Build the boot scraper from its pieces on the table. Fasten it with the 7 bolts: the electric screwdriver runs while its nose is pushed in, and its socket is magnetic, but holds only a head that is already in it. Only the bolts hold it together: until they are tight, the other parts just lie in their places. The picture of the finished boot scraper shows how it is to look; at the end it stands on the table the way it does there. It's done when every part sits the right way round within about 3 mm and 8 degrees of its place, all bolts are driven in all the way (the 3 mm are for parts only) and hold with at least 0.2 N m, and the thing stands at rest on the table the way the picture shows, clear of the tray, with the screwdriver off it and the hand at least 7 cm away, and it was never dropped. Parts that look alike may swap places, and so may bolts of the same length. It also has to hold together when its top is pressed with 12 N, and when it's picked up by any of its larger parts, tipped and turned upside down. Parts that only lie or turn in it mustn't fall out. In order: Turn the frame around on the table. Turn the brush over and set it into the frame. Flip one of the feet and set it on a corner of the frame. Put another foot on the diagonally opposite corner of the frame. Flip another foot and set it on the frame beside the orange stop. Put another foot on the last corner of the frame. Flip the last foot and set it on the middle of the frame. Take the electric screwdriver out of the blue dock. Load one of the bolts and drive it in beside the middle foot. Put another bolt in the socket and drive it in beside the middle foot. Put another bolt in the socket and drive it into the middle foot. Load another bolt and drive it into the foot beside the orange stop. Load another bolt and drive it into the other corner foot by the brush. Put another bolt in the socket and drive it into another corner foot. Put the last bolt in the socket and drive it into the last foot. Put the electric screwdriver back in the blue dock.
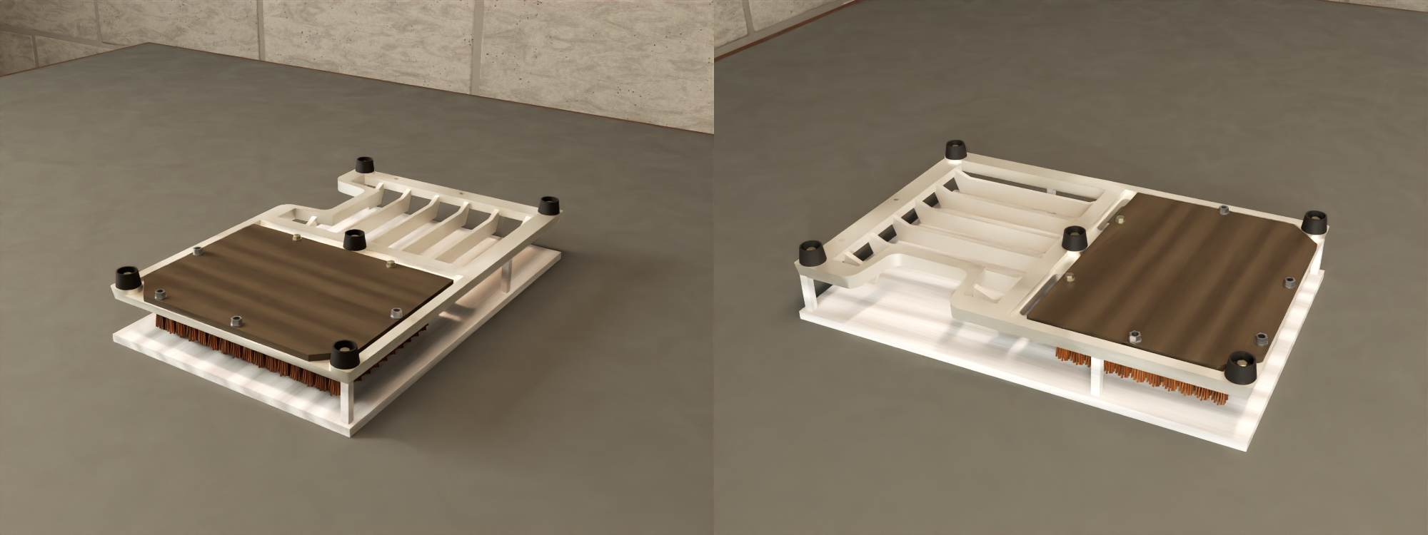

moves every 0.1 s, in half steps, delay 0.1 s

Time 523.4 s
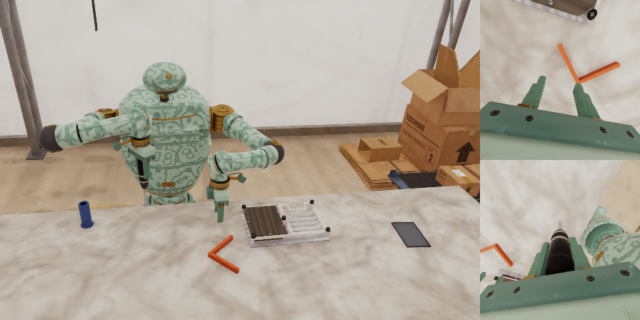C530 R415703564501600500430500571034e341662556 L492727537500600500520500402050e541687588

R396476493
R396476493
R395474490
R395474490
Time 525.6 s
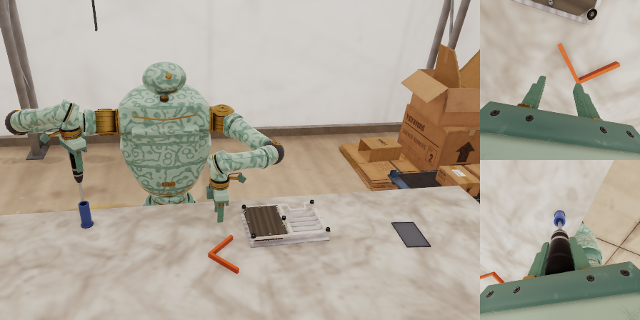C530 R363696559500600500430500571034e303666591 L492727537500600500520500402050e541687588

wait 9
R500502500
R500510500
R499526502
R499540502
R499552502
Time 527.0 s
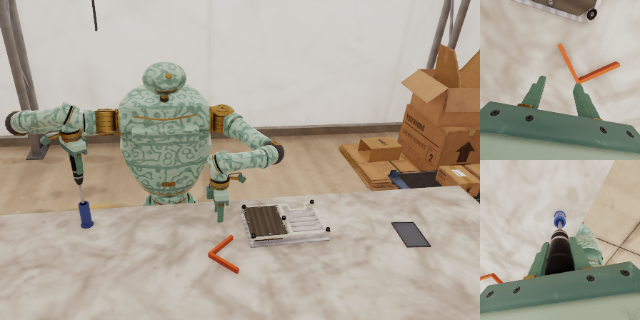C530 R363700559500600500430500571034e302669592 L492727537500600500520500402050e541687588

R499560502
R499564502
R501562503
R501552503
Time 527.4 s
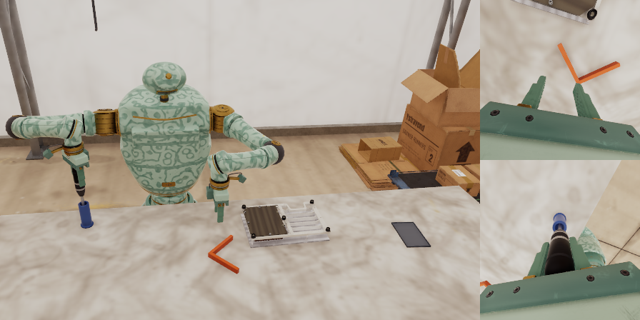C530 R362714559500600500430500571034e300674594 L492727537500600500520500402050e541687588

R501540503
R499524502
R499510502
R499504502
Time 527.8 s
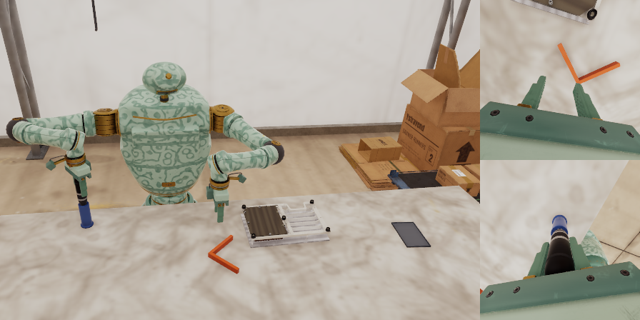C530 R363723559500600500430500571034e300676595 L492727537500600500520500402050e541687588

R499502502499500502522
hold
R499502502502500501500
hold
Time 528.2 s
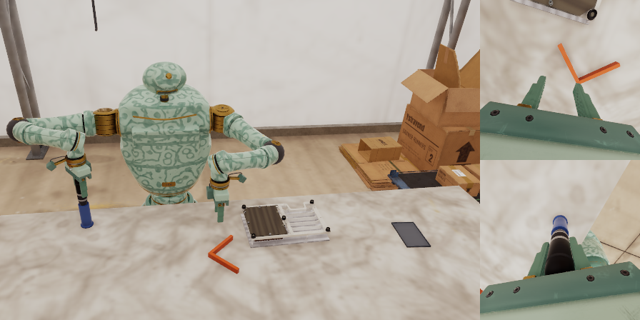C530 R363723559500600499430500571034e300675594 L492727537500600500520500402050e541687588

hold
hold
hold
hold
